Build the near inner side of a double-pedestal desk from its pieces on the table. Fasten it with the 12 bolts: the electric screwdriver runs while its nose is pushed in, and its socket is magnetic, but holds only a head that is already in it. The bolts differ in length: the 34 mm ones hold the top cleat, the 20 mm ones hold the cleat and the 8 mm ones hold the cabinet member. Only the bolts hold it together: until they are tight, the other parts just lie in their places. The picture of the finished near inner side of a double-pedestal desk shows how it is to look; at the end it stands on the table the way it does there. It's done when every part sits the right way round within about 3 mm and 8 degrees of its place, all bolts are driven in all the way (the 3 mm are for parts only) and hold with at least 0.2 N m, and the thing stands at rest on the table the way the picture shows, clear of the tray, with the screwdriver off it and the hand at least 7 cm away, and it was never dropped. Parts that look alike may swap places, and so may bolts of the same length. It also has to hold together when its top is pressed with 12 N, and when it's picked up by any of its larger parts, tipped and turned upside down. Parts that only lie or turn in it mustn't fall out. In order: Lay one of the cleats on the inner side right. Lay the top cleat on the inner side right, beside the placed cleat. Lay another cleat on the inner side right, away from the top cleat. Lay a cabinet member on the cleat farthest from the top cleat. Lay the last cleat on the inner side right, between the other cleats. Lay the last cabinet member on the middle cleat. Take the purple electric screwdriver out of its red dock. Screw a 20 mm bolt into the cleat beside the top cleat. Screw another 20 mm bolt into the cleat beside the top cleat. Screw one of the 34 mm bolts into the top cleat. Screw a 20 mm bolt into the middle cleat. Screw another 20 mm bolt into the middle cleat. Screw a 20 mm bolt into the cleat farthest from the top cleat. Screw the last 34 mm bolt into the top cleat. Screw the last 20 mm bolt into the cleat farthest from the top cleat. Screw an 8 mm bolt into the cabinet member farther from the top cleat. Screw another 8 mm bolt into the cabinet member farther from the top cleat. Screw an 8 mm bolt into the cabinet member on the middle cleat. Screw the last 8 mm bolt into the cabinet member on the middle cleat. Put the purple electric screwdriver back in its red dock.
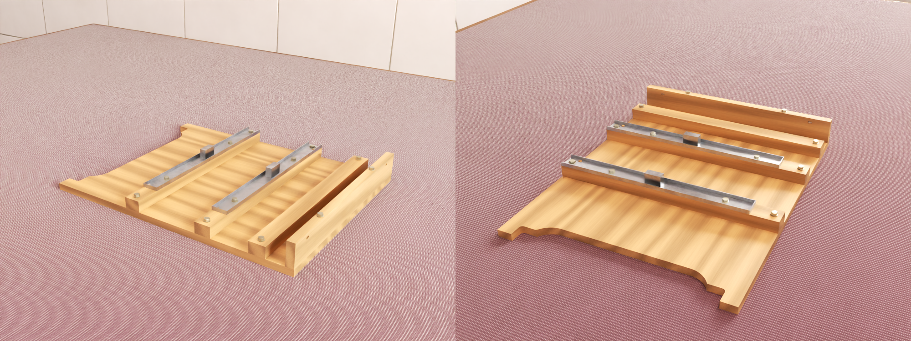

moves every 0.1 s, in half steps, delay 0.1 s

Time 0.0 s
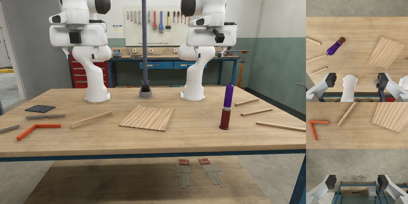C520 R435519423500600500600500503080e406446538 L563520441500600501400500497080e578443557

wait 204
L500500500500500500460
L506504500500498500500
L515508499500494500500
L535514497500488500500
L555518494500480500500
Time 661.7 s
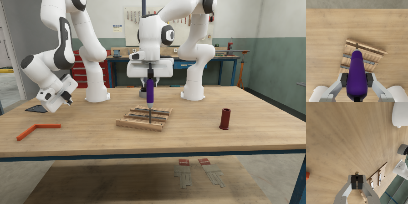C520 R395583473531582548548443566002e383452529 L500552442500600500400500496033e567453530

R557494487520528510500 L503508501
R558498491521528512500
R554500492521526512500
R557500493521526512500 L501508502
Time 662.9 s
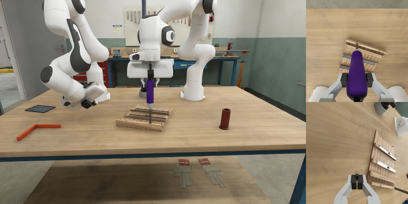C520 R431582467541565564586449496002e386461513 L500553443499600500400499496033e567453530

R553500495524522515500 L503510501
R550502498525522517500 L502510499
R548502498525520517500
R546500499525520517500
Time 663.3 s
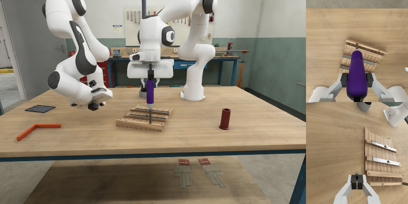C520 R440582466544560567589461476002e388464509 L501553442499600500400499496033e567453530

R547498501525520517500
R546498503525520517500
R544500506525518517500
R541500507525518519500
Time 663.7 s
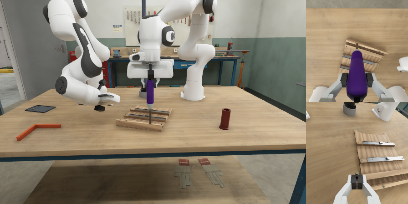C520 R450582467547553571588479457002e391467505 L501553442499600500400499496033e567454530

R541500507525518519500
R538498506527516518500
R538498506527516518500
R537498504526516521500
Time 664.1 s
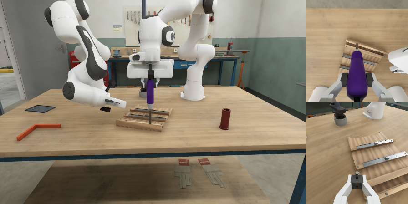C520 R458582468549545575583502445002e394470502 L500553442499600500400499495033e567454530

R537496504526514521500
R534496505525512517500
R528496503522512516500
R521496499517510511500
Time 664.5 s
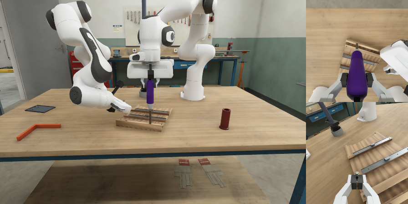C520 R466581469551538578574527439002e397473499 L500553442499600500400499496033e567454530

R515496499511506507500
hold
R503500501
R500500500500500500500
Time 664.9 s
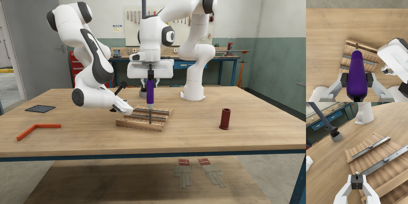C520 R468580469552536578572532438002e398474498 L500553442499600500400499496033e567454530

R500500500
hold
hold
hold
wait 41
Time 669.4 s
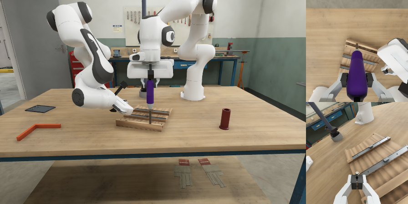C520 R468580469552536578572532438002e398474498 L500553442499600500400499496033e567454530

hold
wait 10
Re484504497
Re473508495
Re468510494
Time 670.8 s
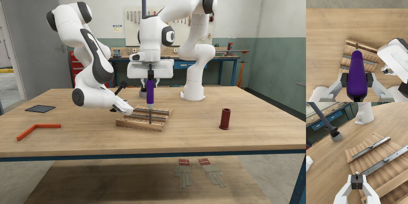C520 R468580469551536578572532438002e397474498 L500553442499600500400499496033e567454530

R507500502
R515502501e492508494 L501506502
R528506501 L501504502
R538510500 L500502500
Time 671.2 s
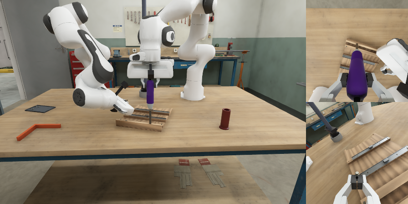C520 R470581469551536578572532438002e393477496 L500553442499600500400499496033e567453530

R541510503 L505500496503500501500
R532508502 L509500489508500506500
R519506500 L516502478514500510500
R508502499 L521502468521500512500
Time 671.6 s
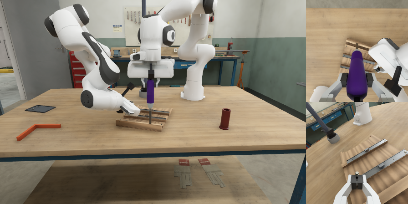C520 R477582470551535578572532438002e396479495 L501553441498600502400498497033e567454529

L523504463524500515500
L526508457527500516500
L527510455527500516500
R500500500 L526514457527498516500
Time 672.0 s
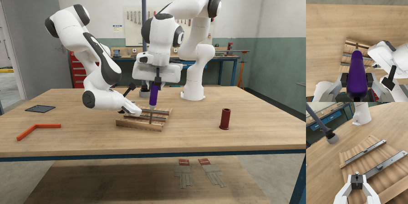C520 R478583470552536578572532438002e396480495 L507554433486596523401487496033e571462517

L524514460525498517500
L521514463520498516500
L517508471515498512500
L514498478510498509500
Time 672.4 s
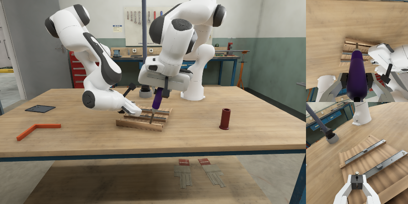C520 R478583470551536578572532438002e396480495 L512557425476589539403477492033e574472506

L508484491
L503472508497500503500
L492464532491498503500
L485458556485496505500
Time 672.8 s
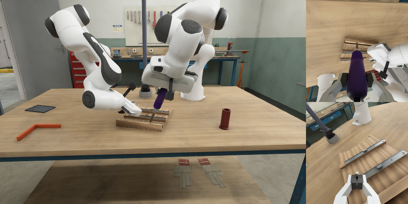C520 R478583470551535578572532438002e396480495 L513554424472587540404473491033e576469510

L483458573481496506500
L480460583479496505500
L478462586479496505500
L475462589479496507500
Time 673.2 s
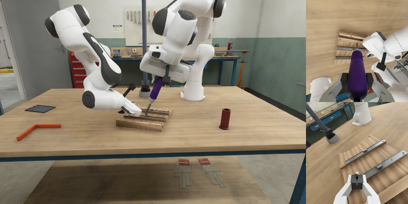C520 R478583470552535578572532438002e396480494 L509546438467590527406468492033e575456524

L476460591477496508500
L477462593477496506500
L479466587479496505500
L482468578482498504500
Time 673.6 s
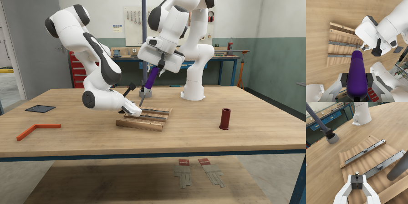C520 R478583470552535578572532438002e396480494 L503538459461592509408461495033e569444557

L487472560486498503500
L490480539491498503500
L494488521
L497494510498500501500
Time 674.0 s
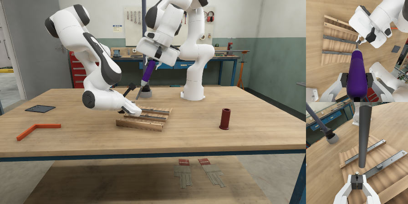C520 R478583470552536578572532438002e396480495 L501534470458591499409458497033e567443571

hold
hold
hold
hold
hold
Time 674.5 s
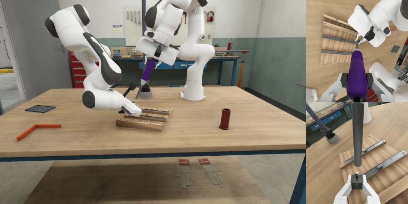C520 R478583470552536578572532438002e396480495 L500533471459591498409459497033e567443572

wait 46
R503498501500500500505
hold
R504494501
R506490500
R508488499
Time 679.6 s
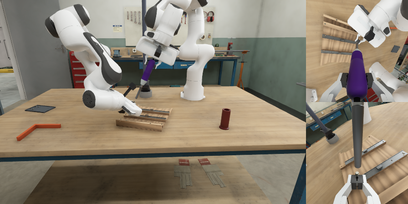C520 R478582470552535578572532438002e396479495 L500533471459591498409459497033e567443572

R506488500
R506486500
R506486500
R504488501
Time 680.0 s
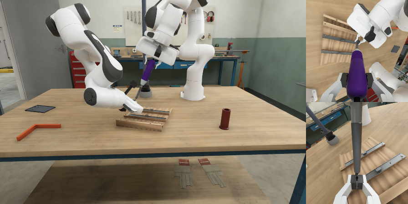C520 R480579470551536578572532438002e397478496 L500533471459591498409459497033e567443572

R504490501
R506488500
R506488500
R504490501
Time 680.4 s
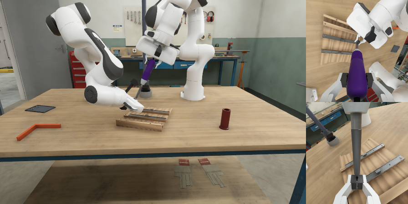C520 R481577470551536578572532438002e397477496 L501533470458591499409458497033e567443572

R504492501
hold
hold
hold
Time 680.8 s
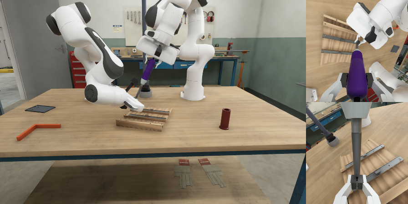C520 R481577470551536578572532438002e397476497 L501533470458591499409458497033e567443572

R503498501
R502500499
R500502500
R500502500
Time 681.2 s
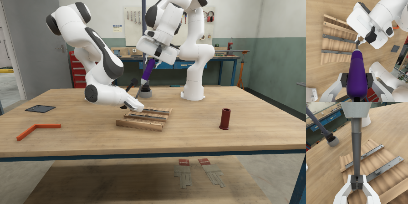C520 R481577470551536578572532438002e397477497 L501533470459591499409459497033e567443572

R500502500
hold
hold
hold
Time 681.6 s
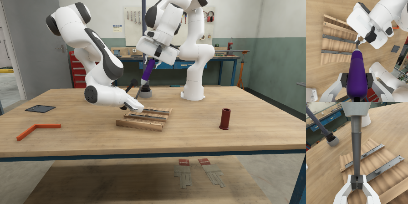C520 R481578470551536578572532438002e397477496 L500533470459591499409459497033e567443572

hold
hold
Re547480514
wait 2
R498500501 L500500500
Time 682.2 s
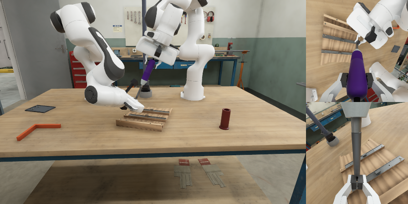C520 R481577470552536578572532438002e403475498 L500533470459591499409459497033e567443572

L500500500
hold
hold
hold
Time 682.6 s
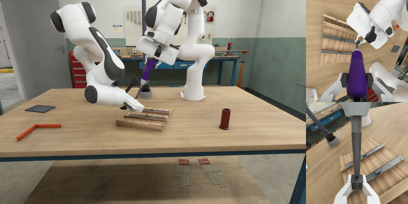C520 R481578470551536578572532438001e403475498 L500533470458591499409458497033e567443572

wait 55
R500500500500500500515
R500500500500500500508
hold
hold
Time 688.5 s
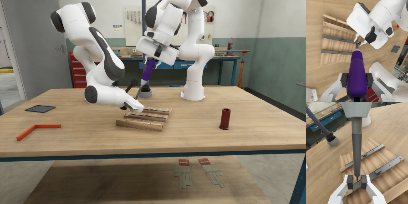C520 R481578470551536578572532438011e403475498 L500533470459591498409459497033e567443572

hold
R500500500
hold
R499500498
hold
R496496493
R490494489
R482490479
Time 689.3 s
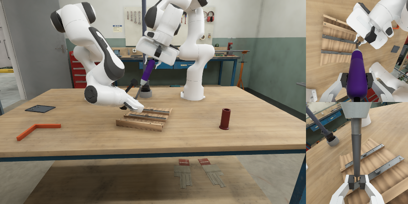C520 R480577469551536578572532438010e403475498 L500533470458591498409458497033e567443572

R474490473498500501500 L498500501
R459494474494502500500 L484500497503502497500
R444500483490500501500 L464498493505502496500
R423506492484500501500 L440500493506502494500
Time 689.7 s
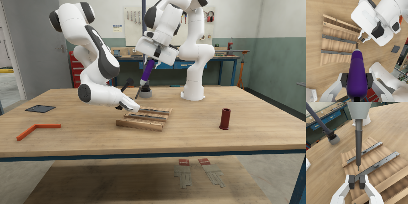C520 R475576465552537577571531437009e401474498 L499534470459591499409459497033e567443571

R409512499477500501500 L423504492508502491500
R403512506475500502500 L409506506508504487500
R402510510474500505500 L407508519507504483500
R400506511474498505500 L415512542504504482500
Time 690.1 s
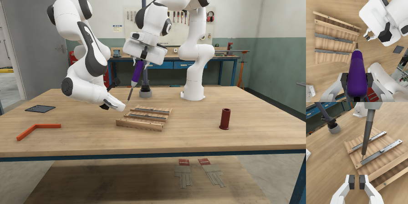C520 R457578464551548571571522433009e397467505 L484535469468594505405468496033e567444557

R398506512474496505500 L430518560503502478500
R396508510477496506500 L448520577499500477500
R396510512477496506500 L468522587496500476500
R399514513477496508500 L490520588493500479500
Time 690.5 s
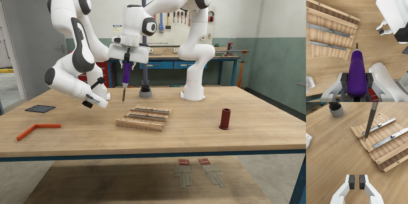C520 R433579467549563560572510431009e393457516 L469539483486599506401487496033e564446550

R400516515477496508500 L507522582494502481500
R401514519477494508500 L516522564494500487500
R400514522477494508500 L518524547497500491500
R400512524478494510500 L512520528498500494500
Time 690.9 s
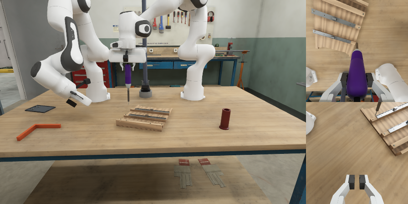C520 R412582470544575550574501433009e391453524 L470544498498600501400498497033e563445558

R400512524478494510500 L506514511
R403508525478492510500 L501506502
R402508527480492511500
R400508528480492511500
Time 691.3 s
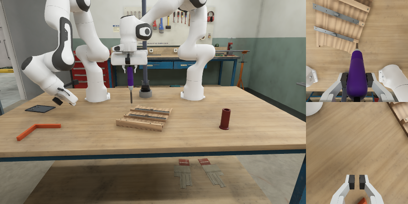C520 R391585475538584539577495437009e389450531 L471547501500600501400500497033e563445558

R398510530480492511500 L500498500
R401512532480492511500
R405512532481490513500
R407512536481490513500
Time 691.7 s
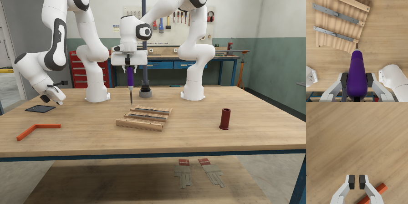C520 R370587482530591529581491442009e386448536 L471547501500600501400500497033e563445558

R405510539481490513500
R402510540483492512500
R400510542484492514500
R400514542484490514500
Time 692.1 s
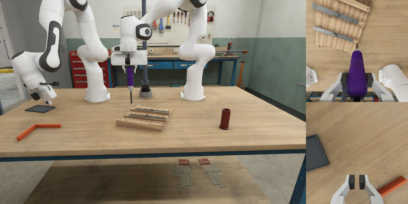C520 R353589489522596519585491449009e384448539 L471547501500600501400500497033e563445558

R405520543484490514500
R410522546484490516500
R411520547484490516500
R412522547486490515500e454514503
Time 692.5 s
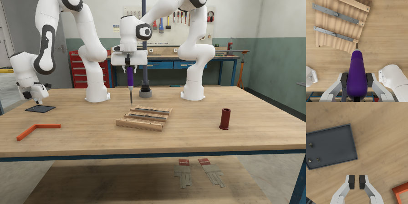C520 R330592499510599508590494458009e376449540 L471547501500600501400500497033e563445558

R418526545488490515500
R434528537489492512500 L500498500499500498500
R452528527492494509500
R472524516496498506500
